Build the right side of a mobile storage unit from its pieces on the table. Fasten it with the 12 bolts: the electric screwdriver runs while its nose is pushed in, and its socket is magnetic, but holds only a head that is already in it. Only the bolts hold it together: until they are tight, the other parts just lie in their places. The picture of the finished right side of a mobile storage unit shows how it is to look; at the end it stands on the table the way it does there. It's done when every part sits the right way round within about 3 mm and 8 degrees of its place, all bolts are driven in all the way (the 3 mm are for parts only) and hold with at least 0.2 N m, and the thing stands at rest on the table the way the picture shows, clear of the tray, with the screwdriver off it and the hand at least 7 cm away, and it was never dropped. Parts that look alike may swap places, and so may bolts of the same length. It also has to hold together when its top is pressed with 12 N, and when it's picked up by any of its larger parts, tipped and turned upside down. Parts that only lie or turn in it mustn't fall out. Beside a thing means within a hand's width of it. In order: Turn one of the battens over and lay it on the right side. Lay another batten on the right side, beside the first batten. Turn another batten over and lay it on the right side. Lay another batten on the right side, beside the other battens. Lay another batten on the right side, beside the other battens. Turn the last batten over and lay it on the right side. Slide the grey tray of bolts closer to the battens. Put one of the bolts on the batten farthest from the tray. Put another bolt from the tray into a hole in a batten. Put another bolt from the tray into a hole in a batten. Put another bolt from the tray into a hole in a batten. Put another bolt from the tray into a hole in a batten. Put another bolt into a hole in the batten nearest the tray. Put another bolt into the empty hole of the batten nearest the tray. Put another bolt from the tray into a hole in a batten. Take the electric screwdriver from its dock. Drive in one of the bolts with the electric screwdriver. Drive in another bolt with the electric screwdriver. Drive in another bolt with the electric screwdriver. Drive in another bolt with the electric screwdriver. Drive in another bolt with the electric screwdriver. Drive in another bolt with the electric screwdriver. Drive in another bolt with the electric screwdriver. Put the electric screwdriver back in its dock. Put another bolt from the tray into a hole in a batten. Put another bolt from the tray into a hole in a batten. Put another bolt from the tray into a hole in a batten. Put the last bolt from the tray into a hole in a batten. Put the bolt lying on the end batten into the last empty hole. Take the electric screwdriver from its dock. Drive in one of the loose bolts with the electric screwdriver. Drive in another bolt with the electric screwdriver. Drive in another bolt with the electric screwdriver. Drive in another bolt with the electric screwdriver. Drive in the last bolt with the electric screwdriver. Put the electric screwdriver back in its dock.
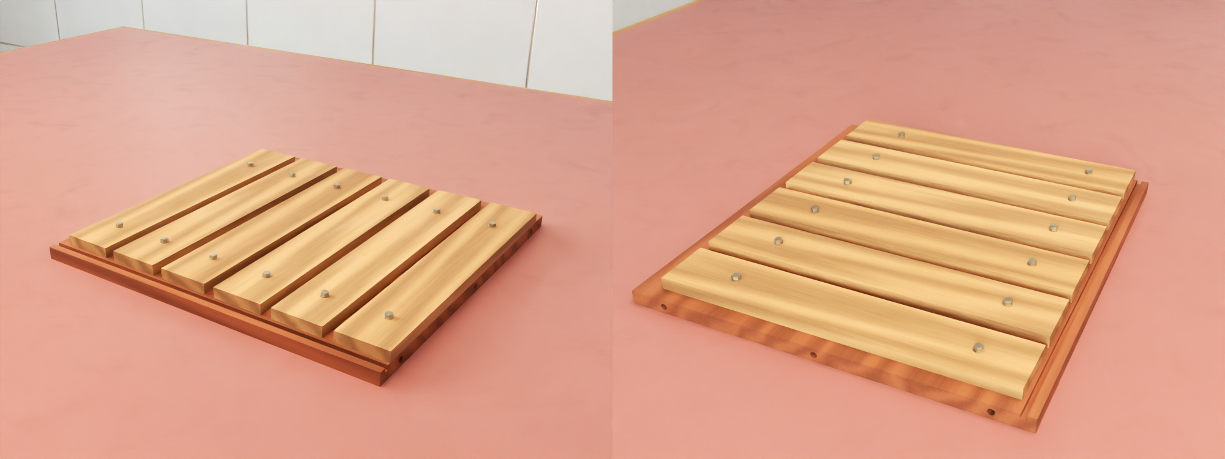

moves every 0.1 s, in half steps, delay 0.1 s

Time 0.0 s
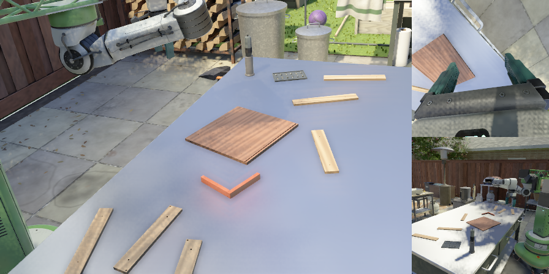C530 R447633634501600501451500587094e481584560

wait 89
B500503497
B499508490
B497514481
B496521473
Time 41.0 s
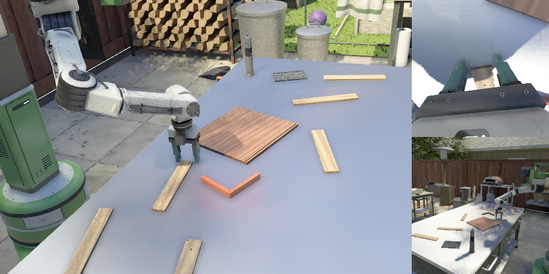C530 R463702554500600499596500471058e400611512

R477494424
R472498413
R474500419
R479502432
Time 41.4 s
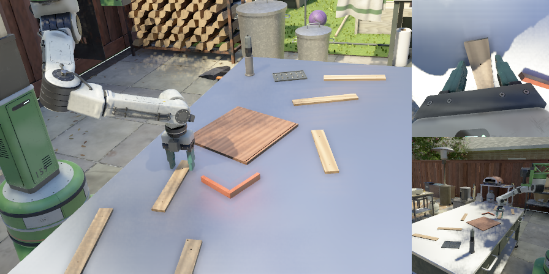C530 R459701540500600499596500471058e390608509

R484504447501502502500
R488506463
R494506479500500500500
hold
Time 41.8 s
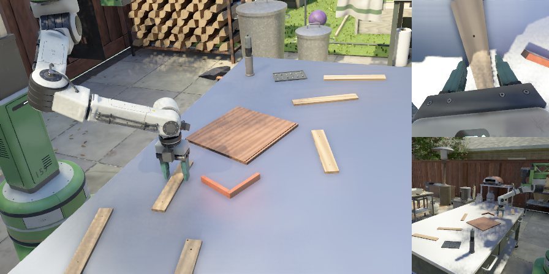C530 R455702529499600500595501470058e384608507

R499500498
R500500500500500500480
hold
hold
hold
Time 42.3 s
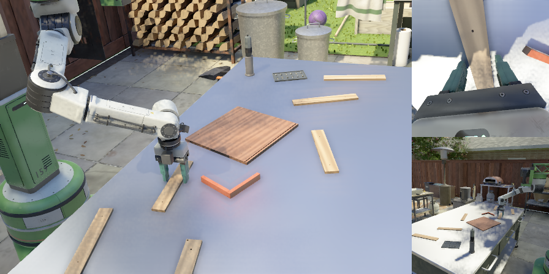C530 R455702527500600500595500470058e383608507

hold
hold
R500500500500500500493
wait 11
R500498500
R498488501
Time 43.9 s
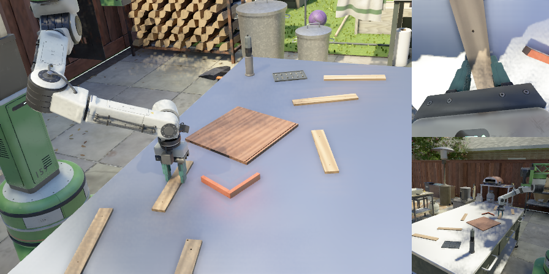C530 R455702527500600500595500470042e383608507

R499474503
R508458512500492500500
R519448524500484500500
R532452546500468500500e538478503
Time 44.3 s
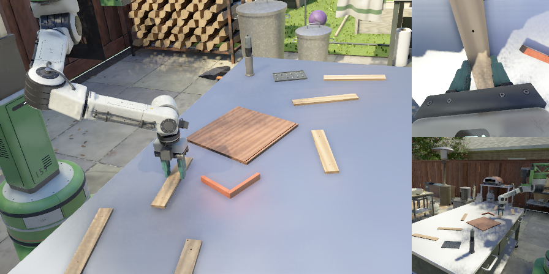C530 R455697528500600500596500472042e383605507

R544464565500456500500
R553478578500448500500
R558486583500444500500
R558492583500444500500
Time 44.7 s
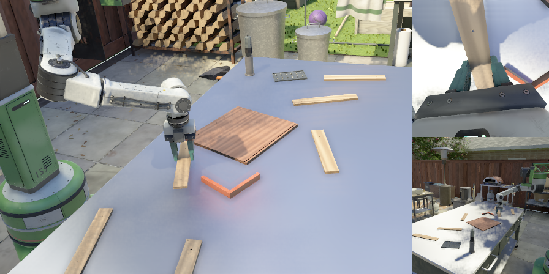C530 R464690541500600500600500501042e394601508

R558496583500444500500
R556500584500444500500
R556502584500446500500
R553506578501450497500
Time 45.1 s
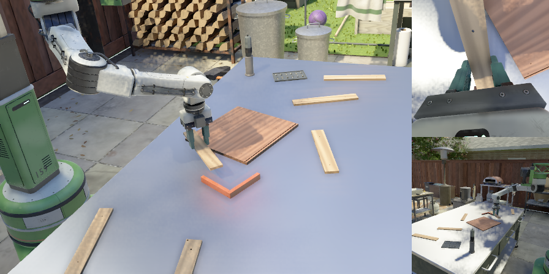C530 R476689558500600499591501541042e412601515

R546512569501454497500
R535520552500464500500
R526526538500474500500
R515526521500486500500
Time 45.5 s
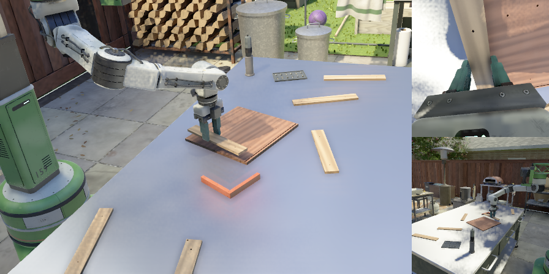C530 R486692573500600500573500568042e426603524

R505522509e505522509
R501512502
hold
hold
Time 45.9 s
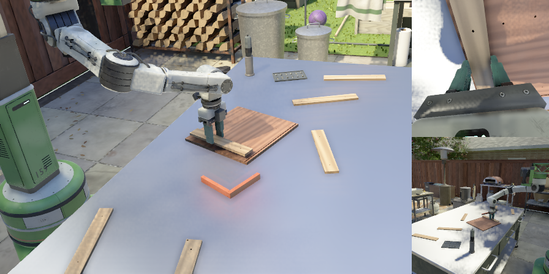C530 R488696575500600500569500573042e428607527

R500498500500498500500
hold
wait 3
R498500501
hold
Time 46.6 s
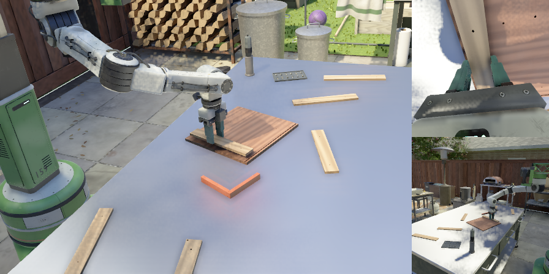C530 R488696575500600500568500573042e428607527

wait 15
R500500500
R500506500
R500514500
R500516500
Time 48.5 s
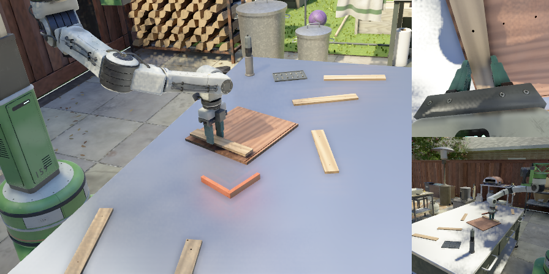C530 R488697575500600500568500573042e428608527

R502512499
R500506500501500497500
R500502500
hold
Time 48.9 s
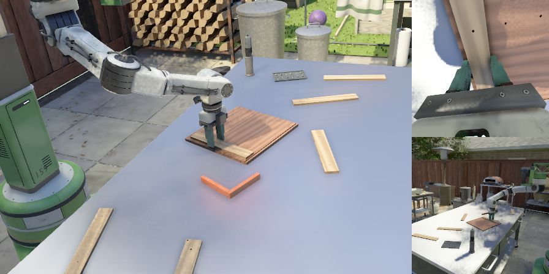C530 R488700575501600500568500573042e428609527

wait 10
R500500500500500500515
R500500500500500500509
hold
hold
hold
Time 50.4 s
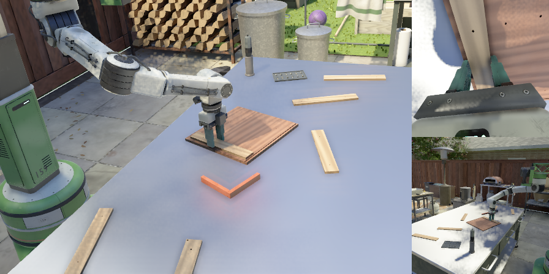C530 R488700575501600500568500573042e428609527

hold
hold
R501490502
R499484503
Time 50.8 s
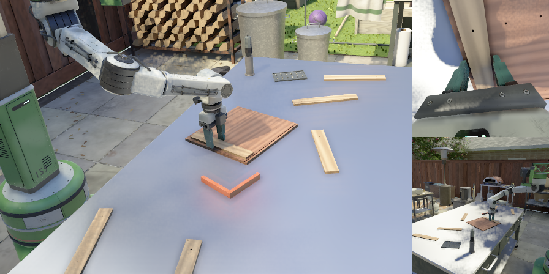C530 R488700575501600500568499573051e428609527

hold
R500496500
hold
hold
hold
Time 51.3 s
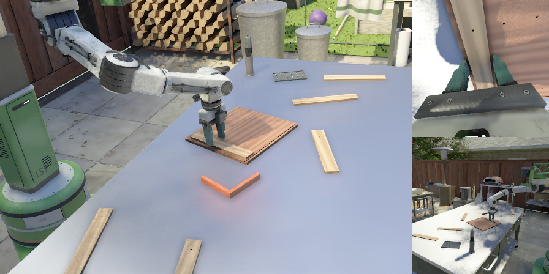C530 R488698576501600500568499573051e428608527

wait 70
R499488498
R499472498
R487462484500504500500
R469460466500510500512
R452464441500516500500
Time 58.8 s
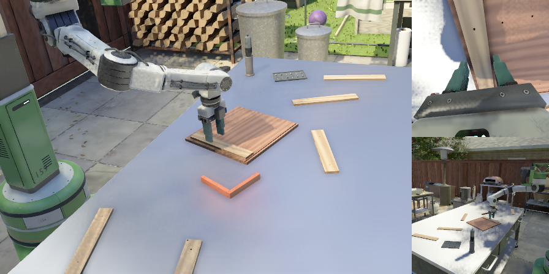C530 R487693575501600500569499573051e427605525

R440474425500518500500
R432484415498520501500
R430492415499522503500
R430494415501522502500
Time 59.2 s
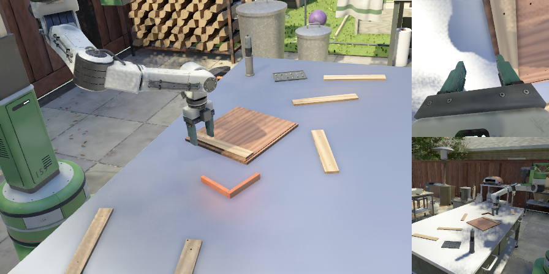C530 R475687560501600499577499563063e412600515

R430498415500522500500
R430500415500522500500e402494471
R431500416500522500500
R432498414500522500500
